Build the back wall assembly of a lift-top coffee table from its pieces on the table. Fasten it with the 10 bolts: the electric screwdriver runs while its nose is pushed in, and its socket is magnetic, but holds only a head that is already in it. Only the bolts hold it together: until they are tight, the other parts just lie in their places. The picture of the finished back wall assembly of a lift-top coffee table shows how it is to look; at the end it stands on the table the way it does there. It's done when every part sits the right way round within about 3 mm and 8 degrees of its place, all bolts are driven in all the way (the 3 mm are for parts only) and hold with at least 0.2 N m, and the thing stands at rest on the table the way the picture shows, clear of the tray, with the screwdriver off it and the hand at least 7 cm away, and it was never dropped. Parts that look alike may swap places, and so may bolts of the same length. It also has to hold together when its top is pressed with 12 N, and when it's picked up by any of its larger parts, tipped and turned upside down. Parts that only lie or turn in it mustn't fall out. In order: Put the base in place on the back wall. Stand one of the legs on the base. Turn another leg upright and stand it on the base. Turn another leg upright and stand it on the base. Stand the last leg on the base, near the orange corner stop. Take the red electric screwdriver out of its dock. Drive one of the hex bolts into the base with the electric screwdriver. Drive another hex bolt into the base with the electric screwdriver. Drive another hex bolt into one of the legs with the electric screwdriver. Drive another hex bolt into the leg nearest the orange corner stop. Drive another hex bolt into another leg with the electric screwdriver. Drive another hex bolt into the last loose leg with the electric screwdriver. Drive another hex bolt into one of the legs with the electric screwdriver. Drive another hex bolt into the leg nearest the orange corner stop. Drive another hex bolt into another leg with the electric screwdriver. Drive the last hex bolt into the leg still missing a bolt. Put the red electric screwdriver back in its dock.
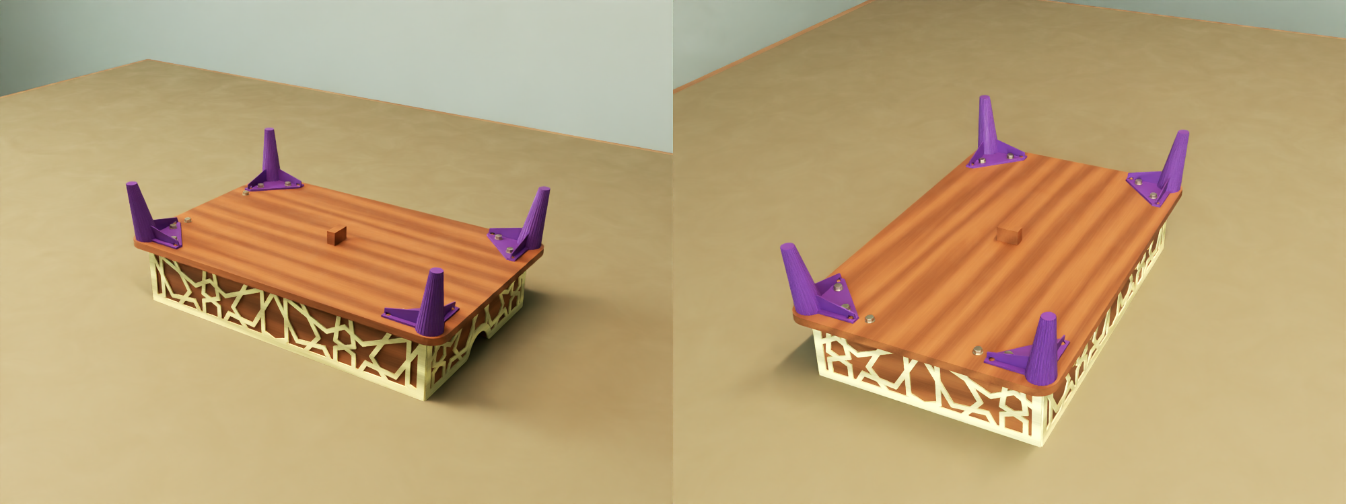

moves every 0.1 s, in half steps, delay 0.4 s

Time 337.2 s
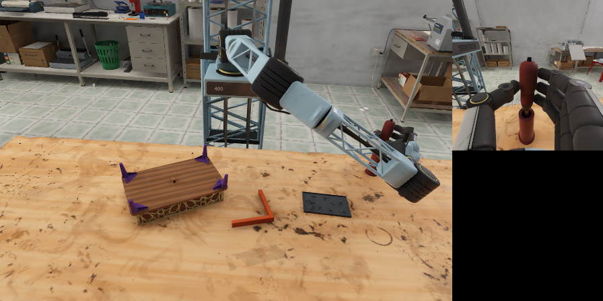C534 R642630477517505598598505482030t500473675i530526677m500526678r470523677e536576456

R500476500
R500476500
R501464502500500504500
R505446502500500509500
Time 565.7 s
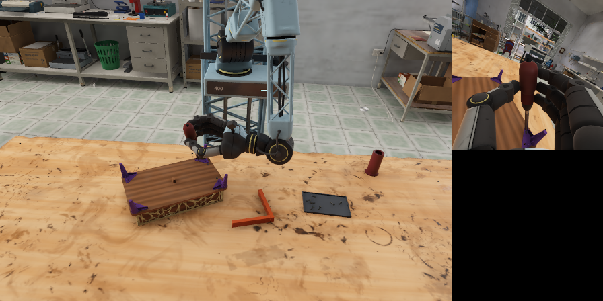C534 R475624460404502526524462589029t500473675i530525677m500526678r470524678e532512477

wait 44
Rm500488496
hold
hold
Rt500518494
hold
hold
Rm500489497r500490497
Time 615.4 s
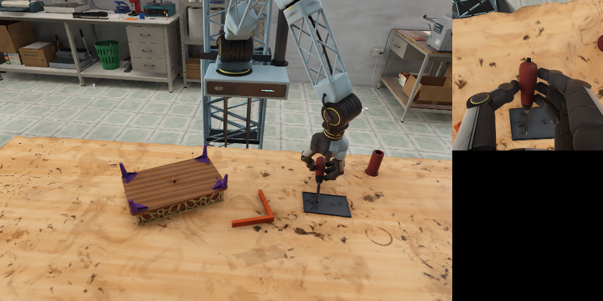C534 R586658464505596529596504472029t500473675i530525678m500526677r470524678e528499487

R496500493i500489497
R497502495
R499502494
R499500494
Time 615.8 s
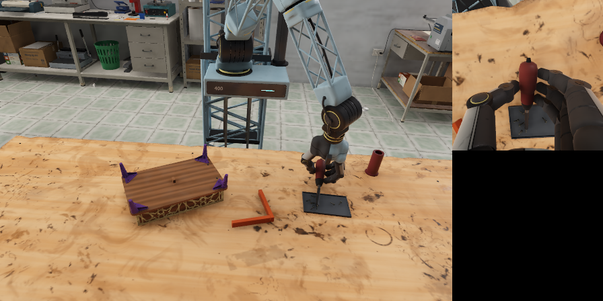C534 R585659462505596529596504472029t500473675i530525677m500526677r470524678e527501486

Rr500490497
R498498496
hold
hold
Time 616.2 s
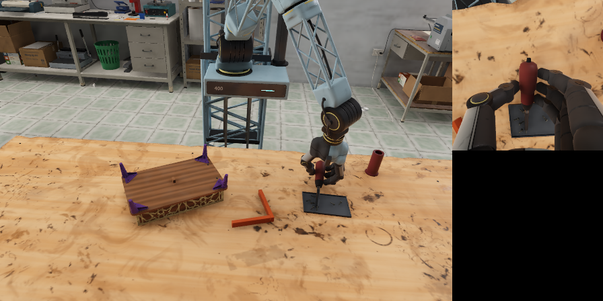C534 R585660460505596529596504472029t500473675i530525678m500526677r470523677e527501485

hold
hold
hold
hold
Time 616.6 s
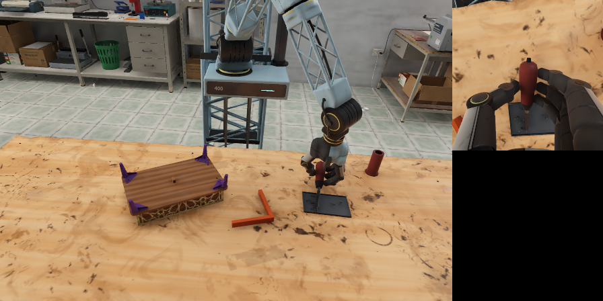C534 R584660459505596529596504472029t500473675i530525678m500526677r470524678e527502485

hold
hold
hold
hold
hold
hold
hold
hold
hold
hold
hold
hold
hold
hold
hold
hold
hold
hold
Ri500488496
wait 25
R499498498
R498498496
R497500495
R499500494
R499498494
R499498494
hold
R498498496
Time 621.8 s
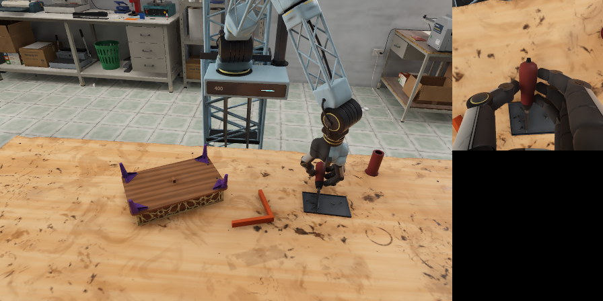C534 R584660459505596529596504472029t500473675i530525677m500526677r470524678e527502485

hold
hold
R499498498
R500494500
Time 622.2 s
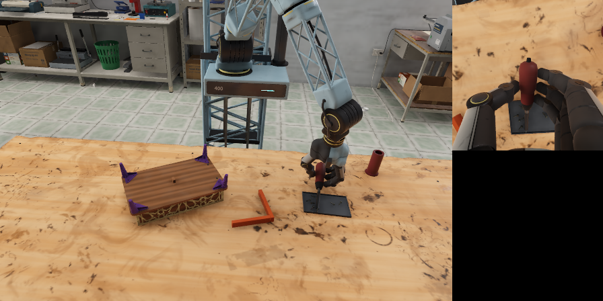C534 R584660458505596529596504472029t500473675i530525677m500526677r470524678e527502484

R499488503
R501480506
R502470508
R501470506
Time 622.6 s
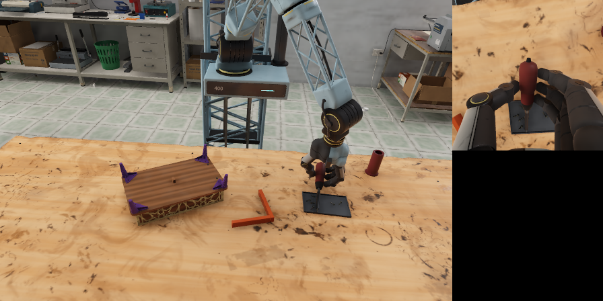C534 R584660458505596529596504472029t500473675i530525677m500526677r470524678e527502484

R500476504
R501488502
R500494500
hold
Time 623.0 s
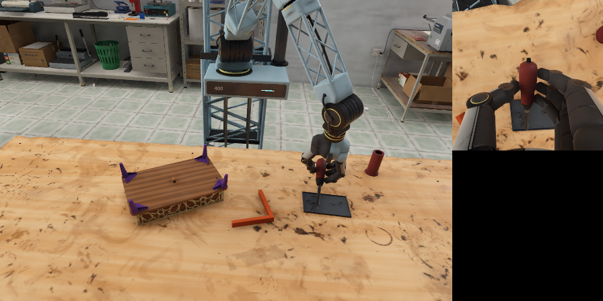C534 R584655459505596529596503472029t500473675i530525677m500526677r470524678e526500486

hold
hold
hold
hold
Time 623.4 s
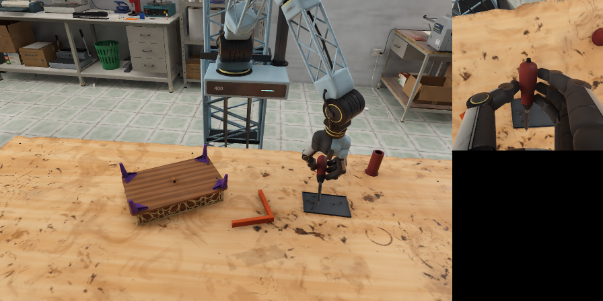C534 R584653459505596529596504472029t500473675i530525677m500526677r470524678e526498488

hold
hold
hold
hold
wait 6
